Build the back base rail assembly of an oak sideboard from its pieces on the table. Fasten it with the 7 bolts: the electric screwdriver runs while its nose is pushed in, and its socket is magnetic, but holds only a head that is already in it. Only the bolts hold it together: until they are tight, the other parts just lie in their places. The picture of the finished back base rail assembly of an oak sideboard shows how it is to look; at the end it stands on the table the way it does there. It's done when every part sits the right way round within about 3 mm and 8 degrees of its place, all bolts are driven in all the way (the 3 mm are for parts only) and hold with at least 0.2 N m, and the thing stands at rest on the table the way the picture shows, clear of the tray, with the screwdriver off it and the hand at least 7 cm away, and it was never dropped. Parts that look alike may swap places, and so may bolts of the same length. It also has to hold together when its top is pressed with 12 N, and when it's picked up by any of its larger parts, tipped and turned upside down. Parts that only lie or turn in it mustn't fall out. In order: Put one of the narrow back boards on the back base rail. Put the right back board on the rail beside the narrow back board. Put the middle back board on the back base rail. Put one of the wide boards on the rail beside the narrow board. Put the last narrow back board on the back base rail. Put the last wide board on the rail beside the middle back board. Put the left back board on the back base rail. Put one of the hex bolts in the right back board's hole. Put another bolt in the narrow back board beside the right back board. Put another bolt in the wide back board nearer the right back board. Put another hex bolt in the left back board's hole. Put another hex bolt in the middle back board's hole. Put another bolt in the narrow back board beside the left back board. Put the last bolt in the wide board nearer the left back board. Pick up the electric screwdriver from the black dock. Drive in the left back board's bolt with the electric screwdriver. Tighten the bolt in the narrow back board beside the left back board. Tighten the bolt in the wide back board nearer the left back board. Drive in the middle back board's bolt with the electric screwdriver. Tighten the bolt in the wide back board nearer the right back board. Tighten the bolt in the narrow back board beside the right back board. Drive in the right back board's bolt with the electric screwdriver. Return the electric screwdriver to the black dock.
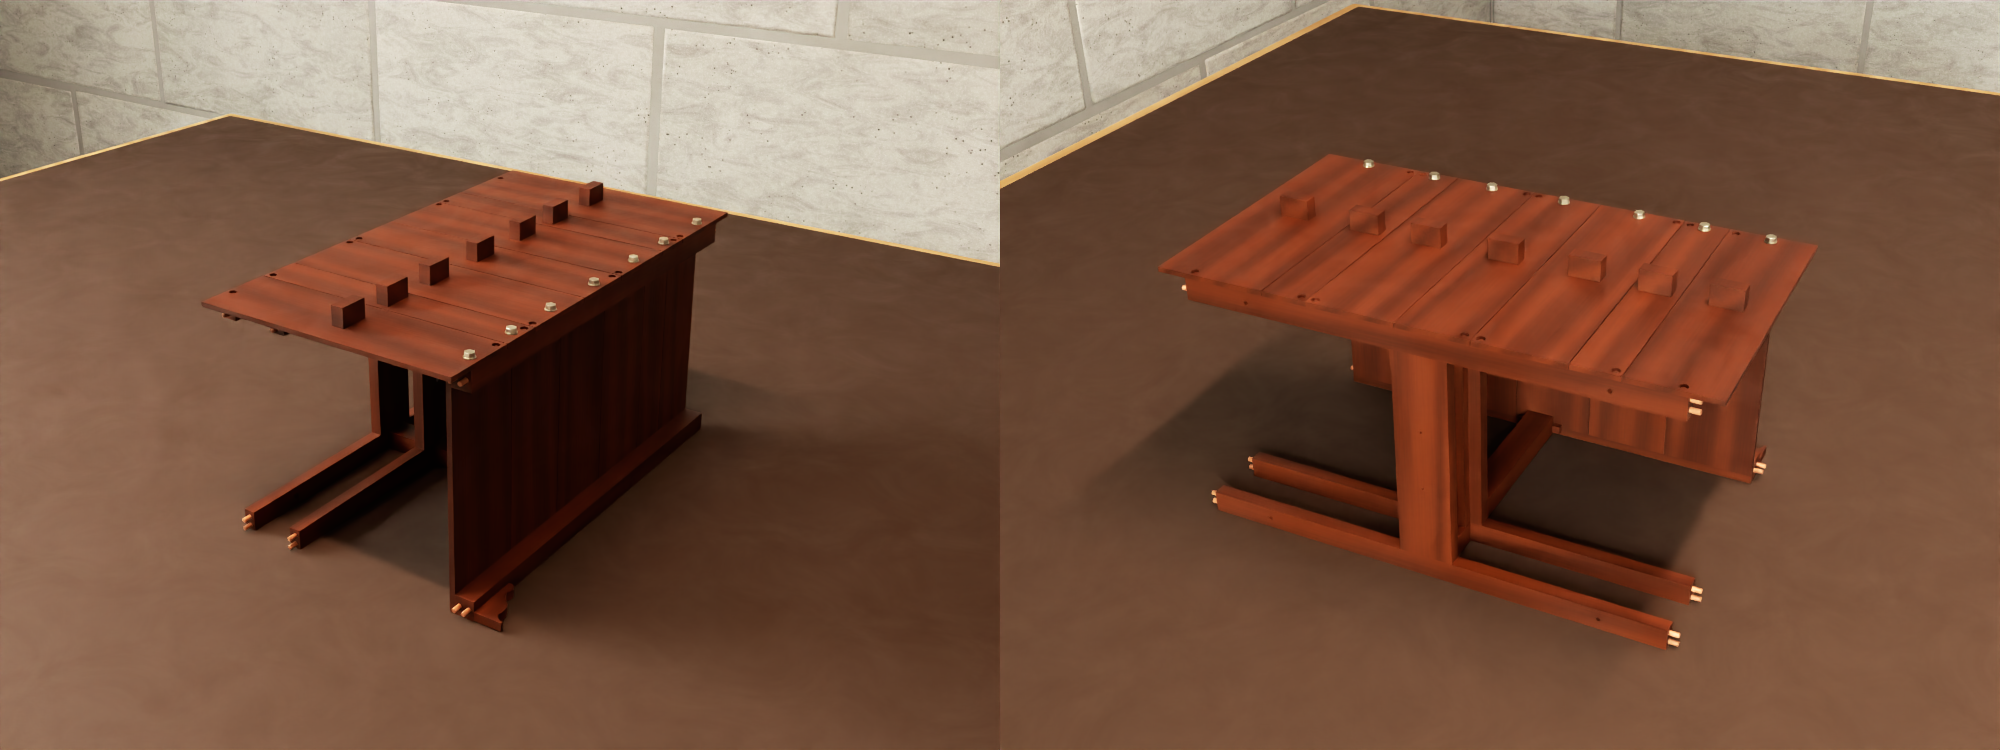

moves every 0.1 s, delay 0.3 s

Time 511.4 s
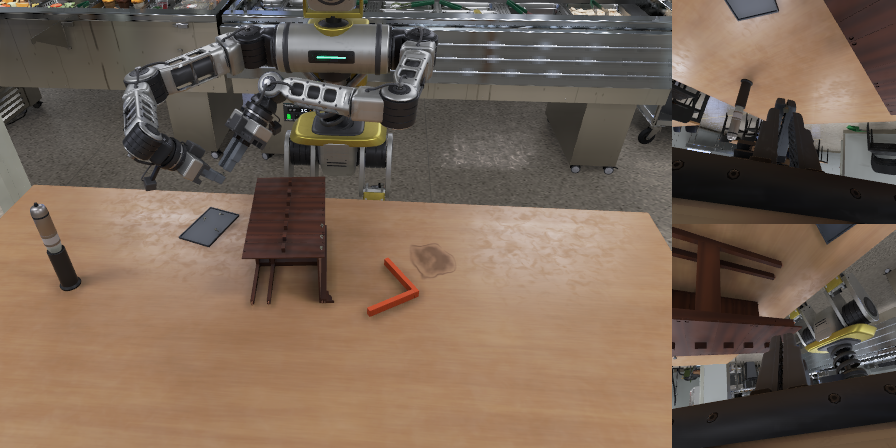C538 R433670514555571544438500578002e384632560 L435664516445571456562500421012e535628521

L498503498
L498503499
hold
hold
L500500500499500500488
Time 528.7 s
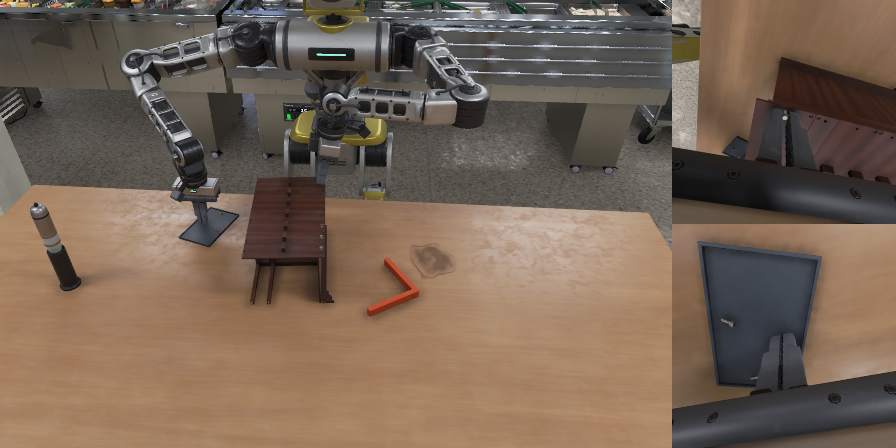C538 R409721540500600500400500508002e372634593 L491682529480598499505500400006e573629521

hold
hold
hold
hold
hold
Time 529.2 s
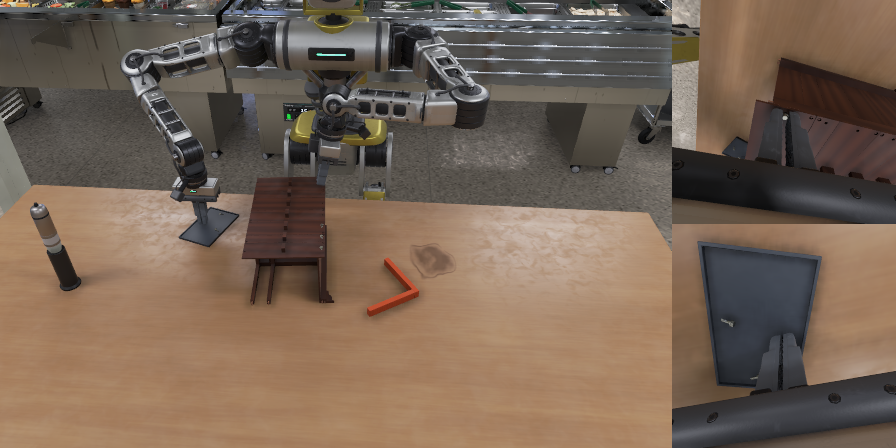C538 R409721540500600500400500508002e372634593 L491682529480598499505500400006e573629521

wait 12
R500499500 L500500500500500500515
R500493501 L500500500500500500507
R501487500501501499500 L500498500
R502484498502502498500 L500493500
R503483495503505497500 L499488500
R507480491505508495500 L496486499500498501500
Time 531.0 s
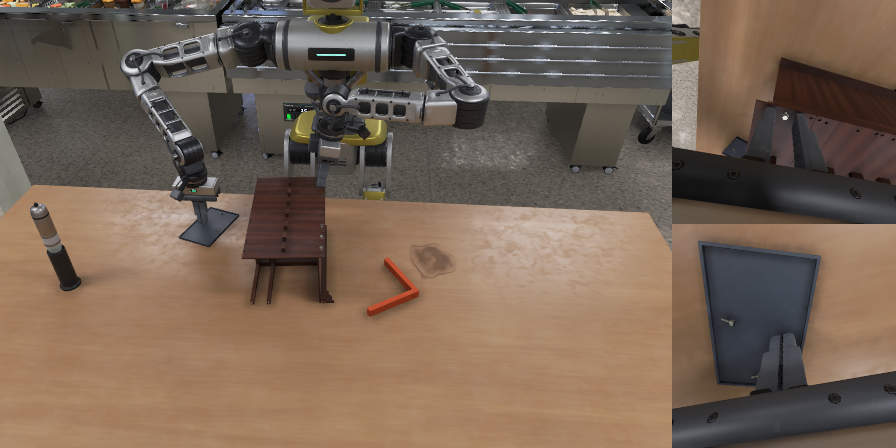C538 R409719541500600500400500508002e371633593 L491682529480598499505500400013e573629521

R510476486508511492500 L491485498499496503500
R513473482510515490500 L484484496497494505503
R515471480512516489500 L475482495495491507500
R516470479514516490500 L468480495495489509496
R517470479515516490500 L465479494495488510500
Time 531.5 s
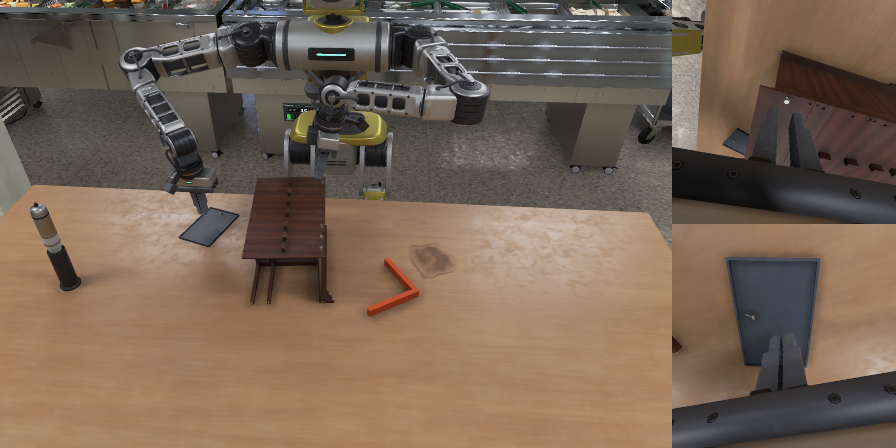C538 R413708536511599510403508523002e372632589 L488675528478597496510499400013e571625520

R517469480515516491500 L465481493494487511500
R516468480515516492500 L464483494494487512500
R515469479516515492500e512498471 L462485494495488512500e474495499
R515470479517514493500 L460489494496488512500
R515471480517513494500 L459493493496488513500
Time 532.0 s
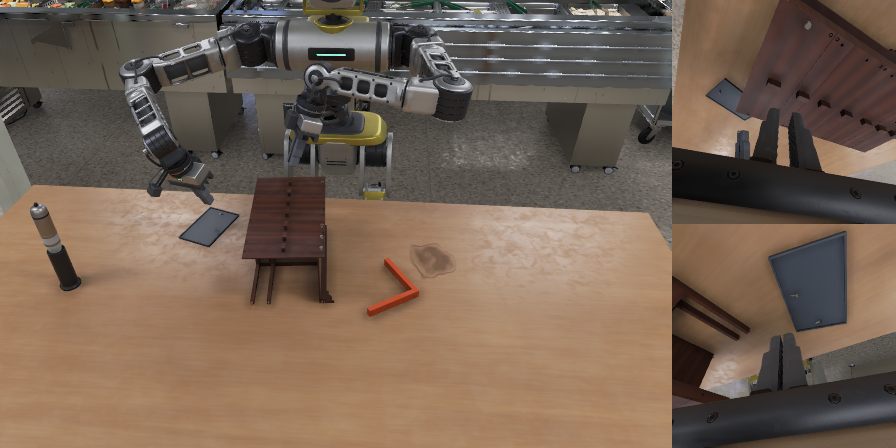C538 R422691525534590529418514555002e377634574 L470665525463591480532492406012e559623518

R514473483514511495500 L460497493496489513500
R512478489511509496500 L461499492496490513500
R511483494508506497500 L465501492497491512500
R508488499504503498500 L472504493498493509500
R506492502 L479506494498496506500
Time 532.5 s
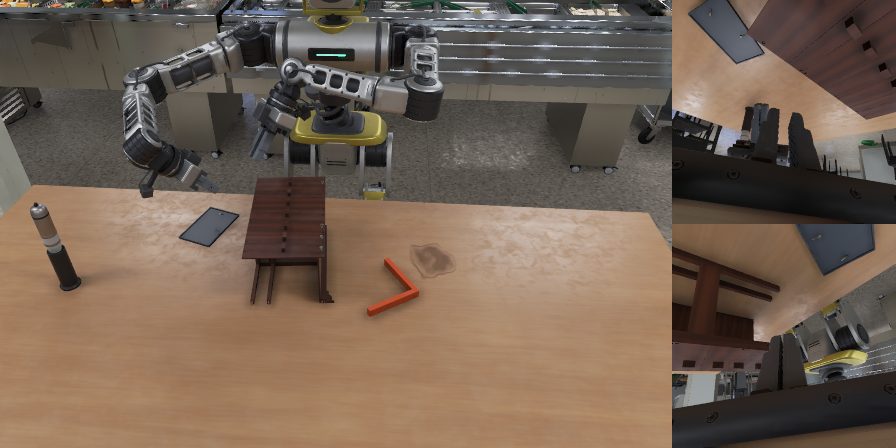C538 R430675514552574542435503576002e384633561 L448660521450578463554495416012e543625519

R503495502 L487508494499498503500
R502497501 L493508495
L496505496
L498502498
L499501499
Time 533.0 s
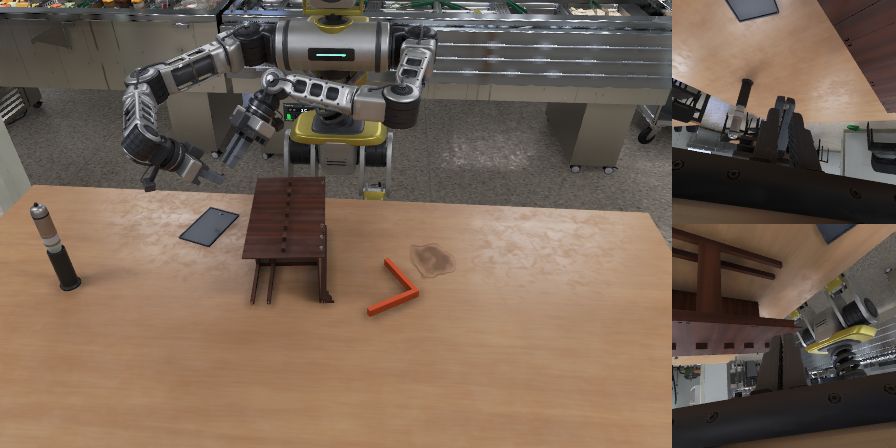C538 R433670514556570544438500578002e385633560 L436663517445571456562500422012e536629521

hold
hold
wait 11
L499502498e499497500
L497504496
L497504497
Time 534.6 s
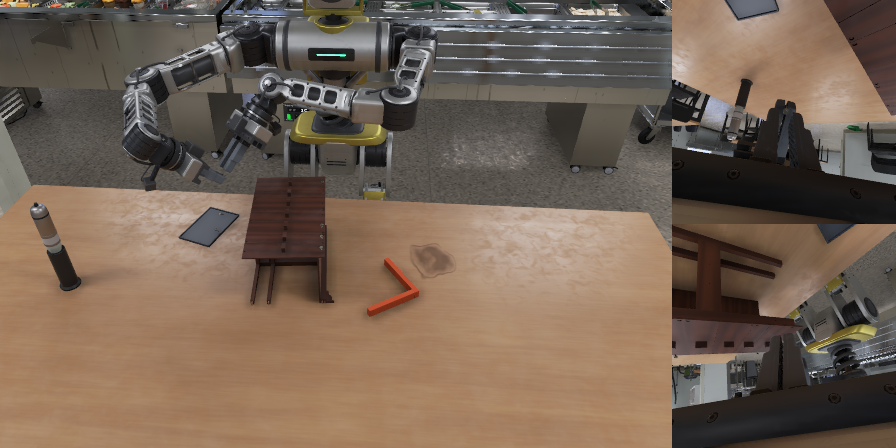C538 R433670514556570544438500578002e385633560 L435664516445571456562500421012e535630521

L498504498
L498503498
L498502498
hold
hold
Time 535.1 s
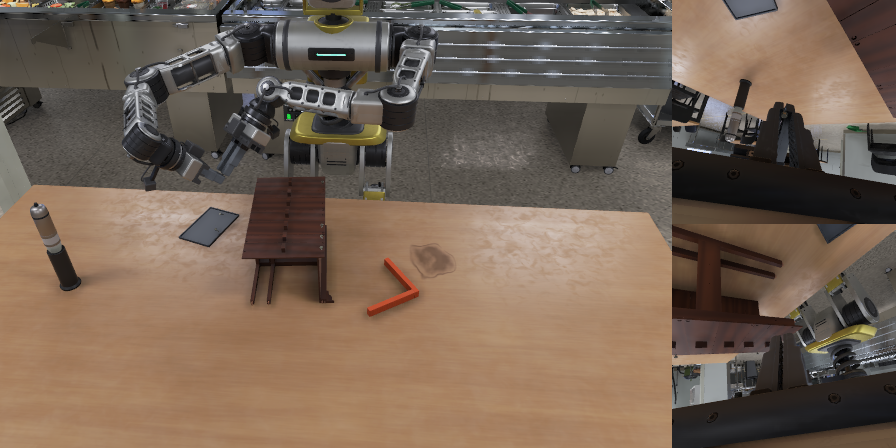C538 R433670514556570544438500578002e385633560 L434666514445571456562500421012e535630521

L500500501500499500488
hold
hold
hold
hold
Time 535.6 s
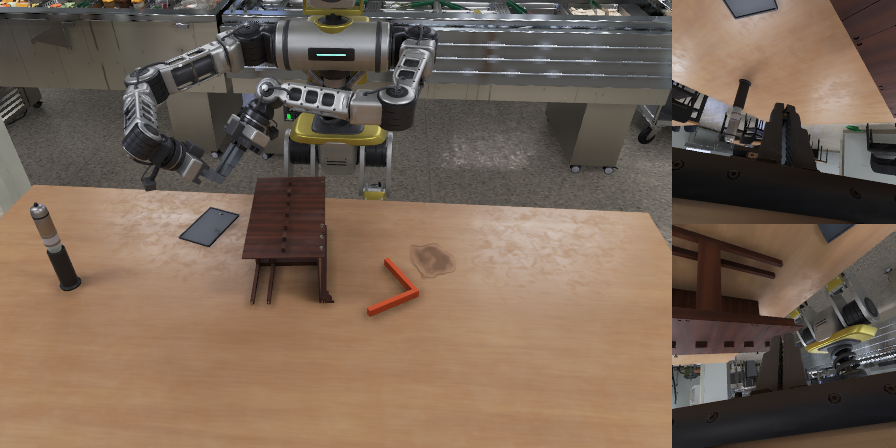C538 R433670514556570544438500578002e385633560 L434666514445571456562500422006e534630522

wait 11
R500500500500500500514
R500500500500500500507
hold
hold
hold
R498502499 L501498500
R495506497 L503496502
R494509497499498500500 L507495503500501499500
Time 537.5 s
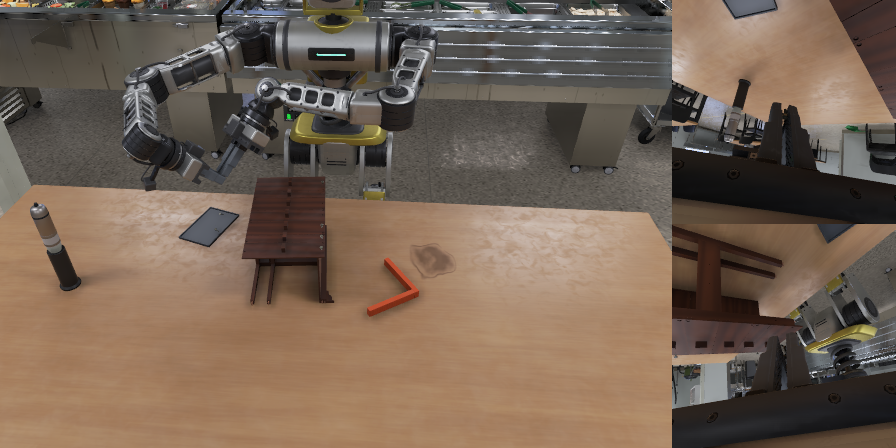C538 R433670514556570544438500578007e385633560 L434666514445571456562500422006e534630522

R494511498496496500500 L511495501500502498500
R494514500491492499500 L516498498501503495500
R494517503486486499500 L521501495502506493500
R495520506481481499500 L528504490503508490500
R497523509478476499500 L535506487503510488500
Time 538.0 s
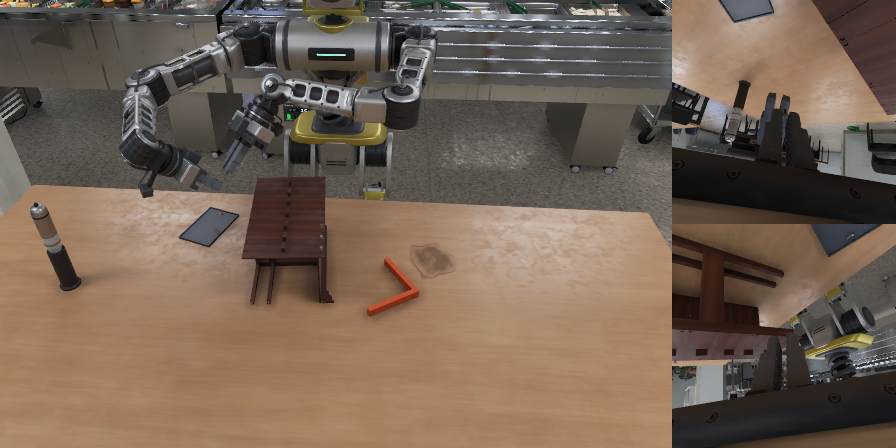C538 R430675513553573543433506574007e385634560 L439664515446573458560498420006e538628520

R497525510478474499500 L539506485504511487500e530489496
R496525510478473500500 L540505485505511487500
R496524510479471501500 L540506485505512487500
R496524511480470502500 L541507485505513487500
R495524511482470503500 L542506484505513488500
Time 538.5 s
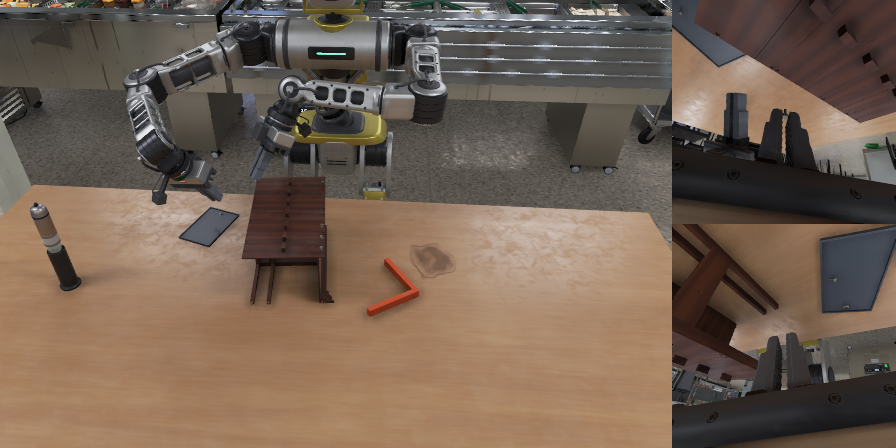C538 R428687518538587532409529531007e381635567 L458667508457586472543492410006e553623518

R495524511483470504500 L541506485505513488500
R495524510484469505500 L539507486506512489500
R495524510486468506500 L537507487506512490500
R496523509488469507500 L531509488505510491500
R496523508489470507500 L523512491504508493500
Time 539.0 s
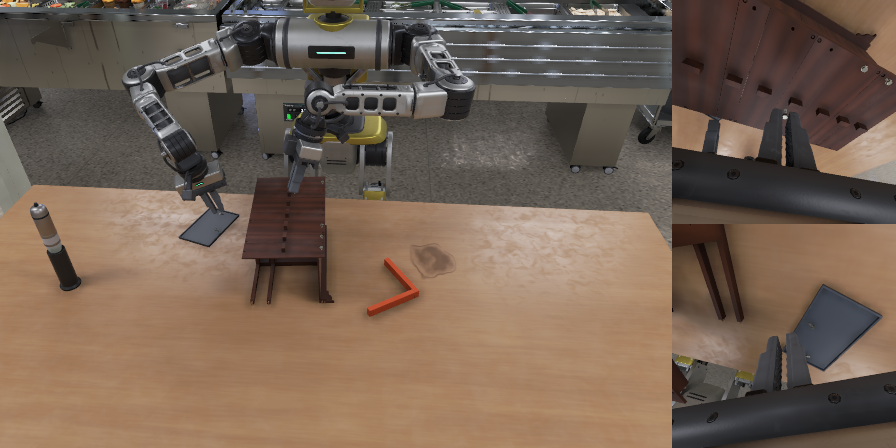C538 R425701524518597516409523466007e377637575 L480670500473596490519495402006e566622519

R496521507491474506500 L515514494502505496500
R497519506493480505500 L508514497
R498517504496487504500 L503512499500501499500
R499514503498494502500 L500509499
R500510501499498501500e500500498 L499505499
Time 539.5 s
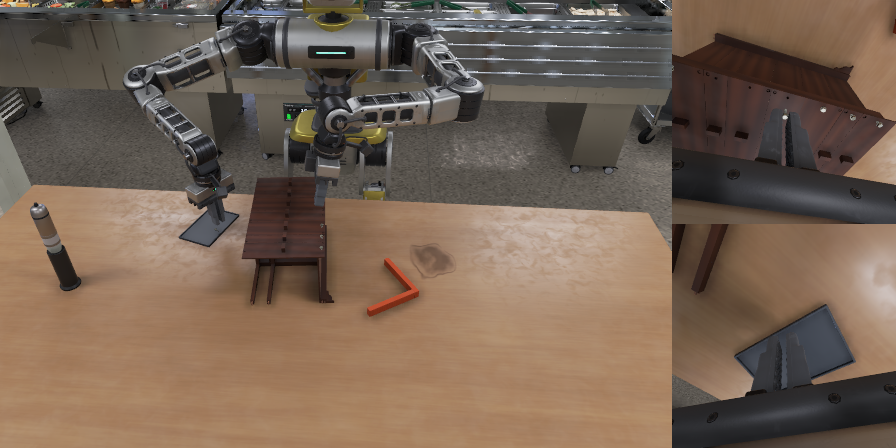C538 R423713528502600502437503423007e376639579 L491677496482598499506500400006e570625520

R500506501 Le501498500
R500502500
hold
hold
hold
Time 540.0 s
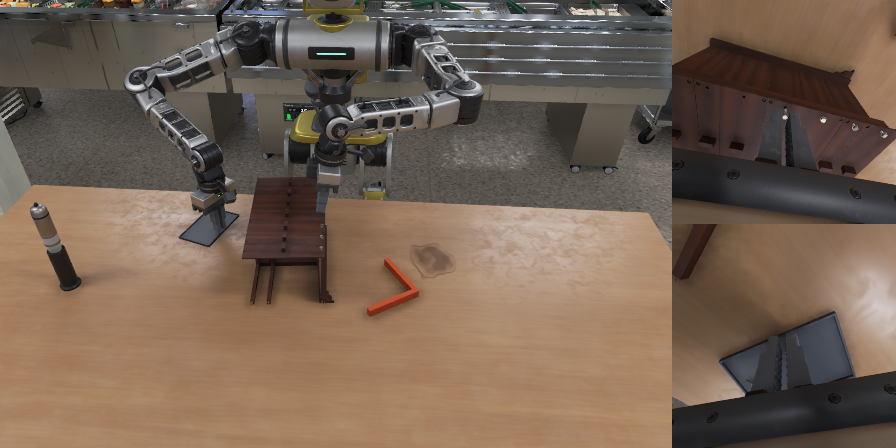C538 R423718528499600500442500419007e377640579 L491679496482598499505500400006e569625520

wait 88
R500500500500500500503
R497501501 L500502500500500501500
R494501503 L500504501500500502500
R493503505 L500505501500500502500
R493506506 L499504500
R495507504
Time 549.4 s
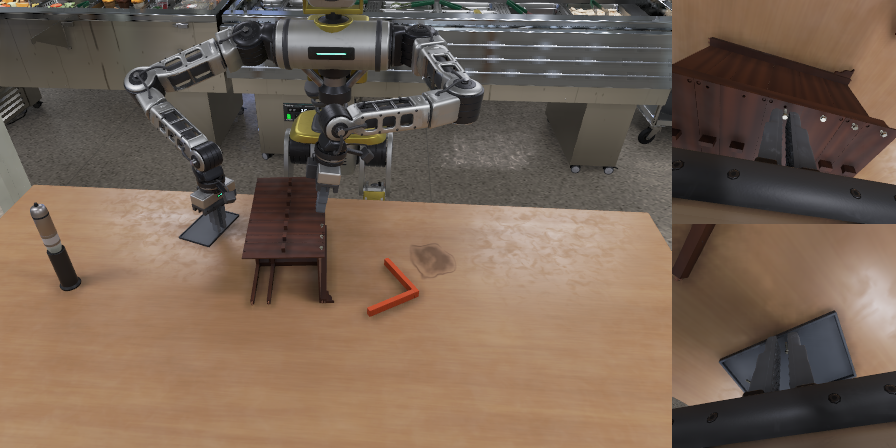C538 R422718529500600500441500419010e376640580 L491680496482598499505500400006e570626520

R498507501 L500501500
R500505500
R500502500500500500490 L501501500
hold
hold
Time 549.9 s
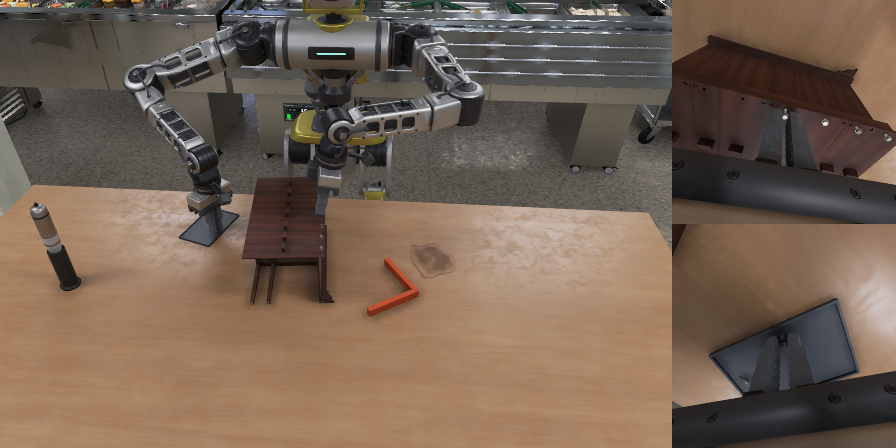C538 R420721531500600500442500419010e376640581 L491681496480598499505500400006e570627520

R499499500 L500500501
R498498500
R496498501 L500502500
R493499501 L500503500
R493501501
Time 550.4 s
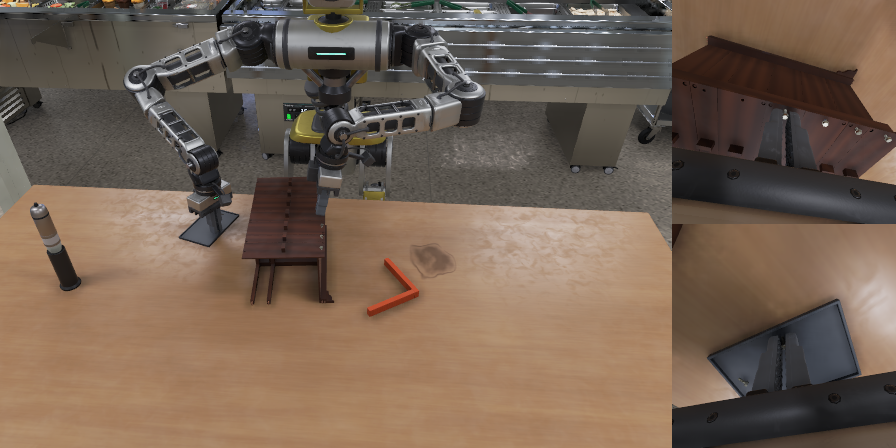C538 R419721531500600501441500419006e376640582 L491681496480598499505500400006e570627520

R496502500 L500501500
R498501500
R500500500500500500514
R500500500500500500504
hold
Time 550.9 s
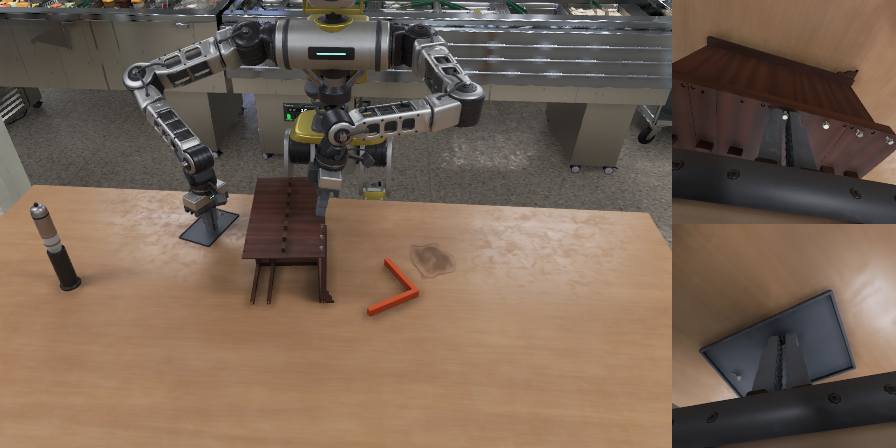C538 R417721531500600500441500419006e375639583 L491682496480598499505500400006e570627520

R500497501
R500494501
R502492498
R506492495
R508495494
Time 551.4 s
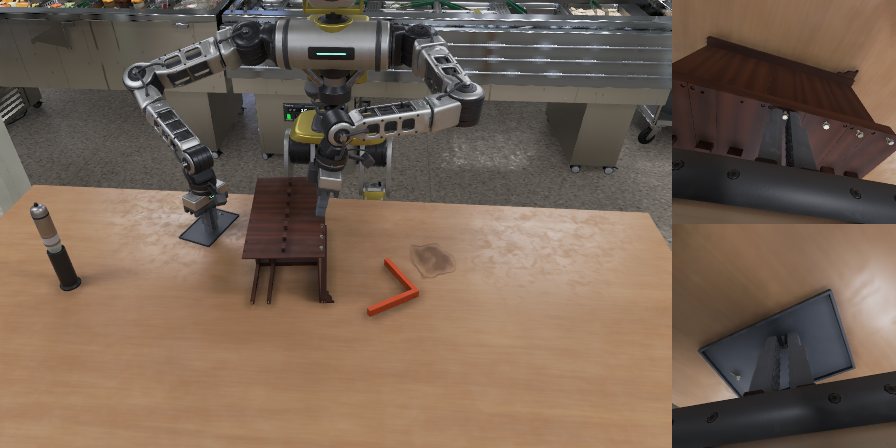C538 R417720531500600500442500419010e375638583 L491682496480598499505501400006e570627520

R507498495500500500503
R504500497
hold
R500500500500500500496
hold
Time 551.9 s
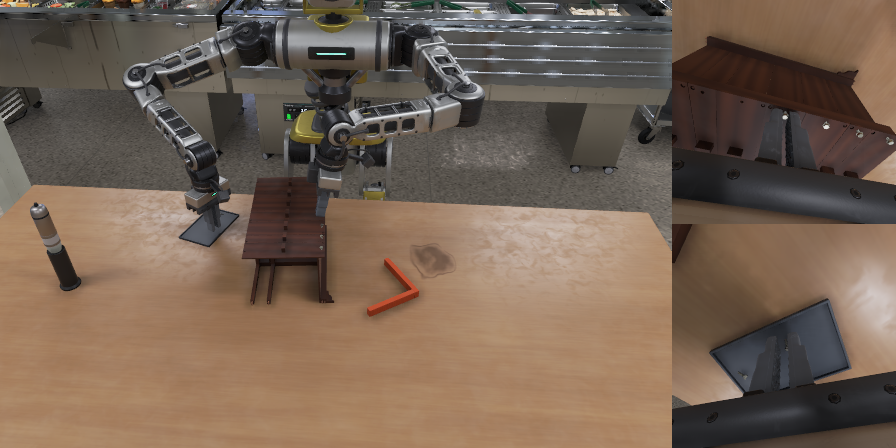C538 R420718529500600500441500419013e376639581 L491682496480598499505500400006e570627520

hold
hold
hold
hold
hold
hold
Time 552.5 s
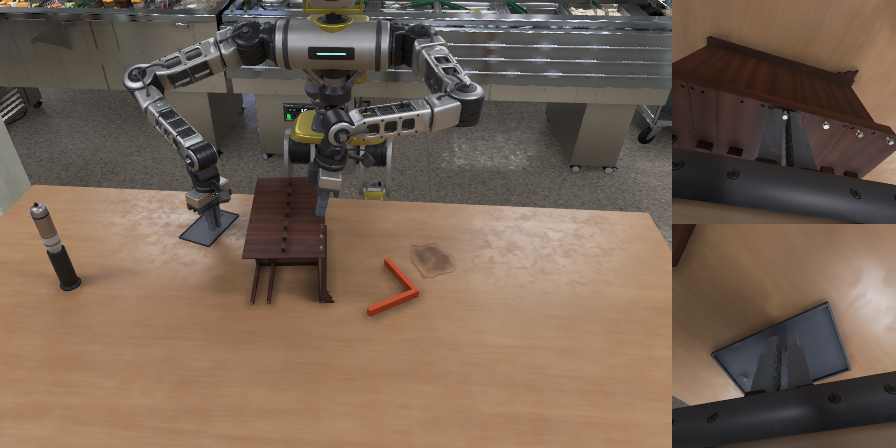C538 R420718529500600500441500419008e376639581 L491682496480598499505500400006e570627520

hold
hold
hold
hold
hold
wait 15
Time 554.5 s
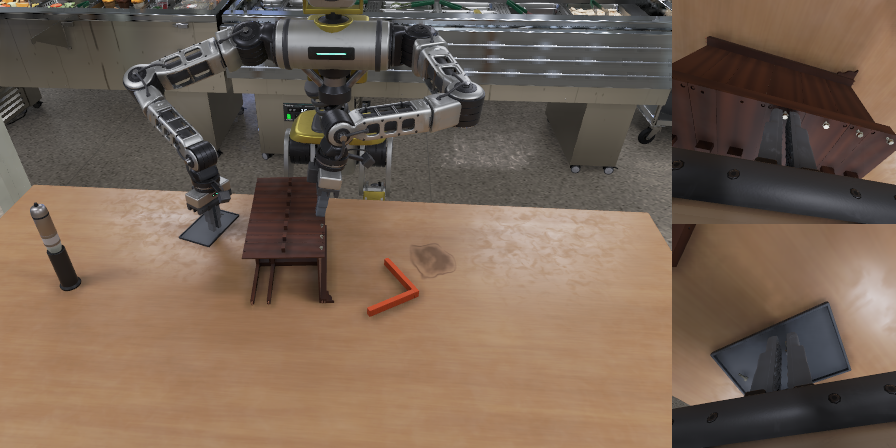C538 R420718529500600500441500419008e376639581 L491682496480598499505500400006e570627520

hold
hold
hold
hold
hold
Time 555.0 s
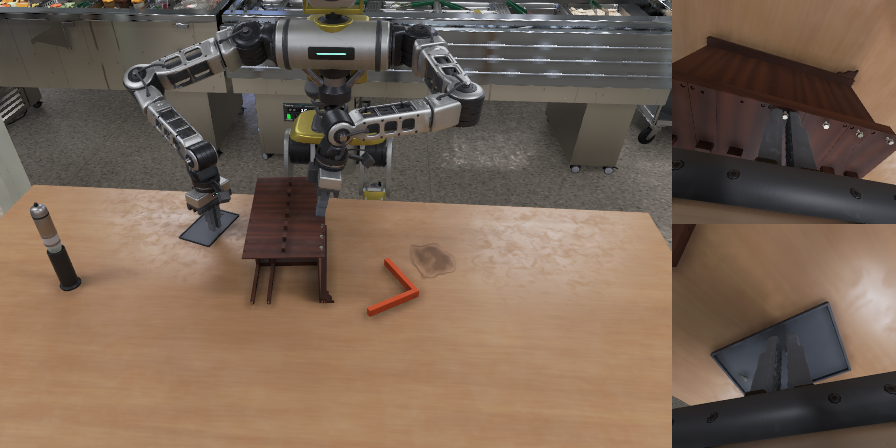C538 R420718529500600500441500419008e376639581 L491682496480598499505500400006e570627520

hold
hold
hold
hold
hold
